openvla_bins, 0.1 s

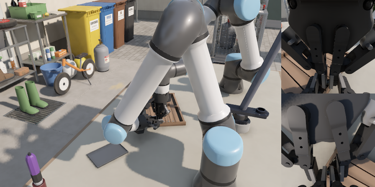R 90 117 1146, -1 88 47, -57 -39 72, 5. L 75 127 1137, 72 0 70, 65 35 -67, 32. Camera 1454, -2 -88 -47

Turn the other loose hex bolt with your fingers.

128 128 128 128 128 128 0 128 128 128 128 128 128 0
